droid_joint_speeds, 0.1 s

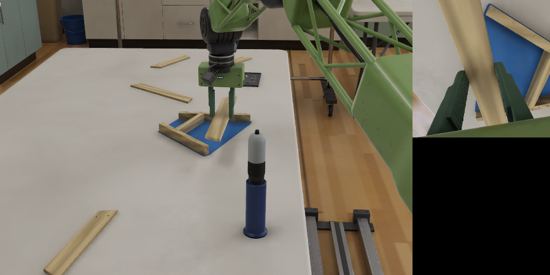R joints 17 64 54 0 61 26, 1084 -304 842, 1 0 -100, 68 73 0, 38. Torso joints 619. Base. Camera -75 478 1381, 78 -49 -39, -54 -84 -2

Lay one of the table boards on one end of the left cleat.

[0.07, 0.22, -0.54, 0.10, 0.31, 0.60, 0.69, 0.000, 0.000, 0.000, 0.00]
